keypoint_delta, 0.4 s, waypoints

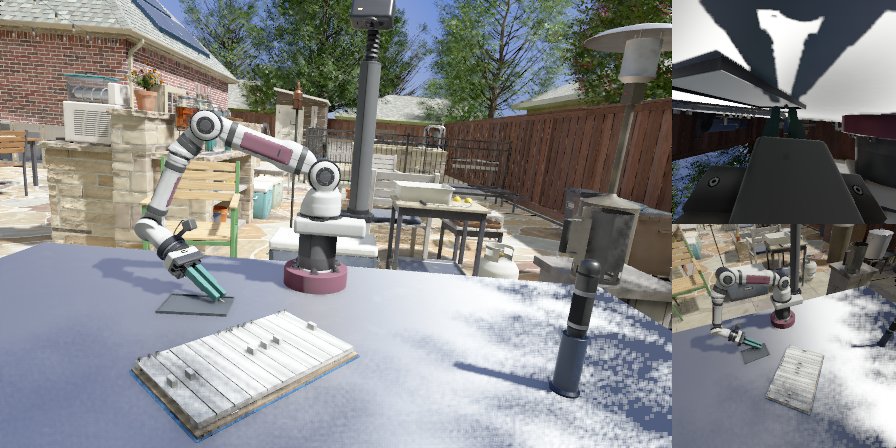R -243 375 895, 78 50 -38, 44 0 90, 11. Camera 396, 2 21 98, 100 -7 0

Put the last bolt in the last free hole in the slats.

R502498504500500500500500500
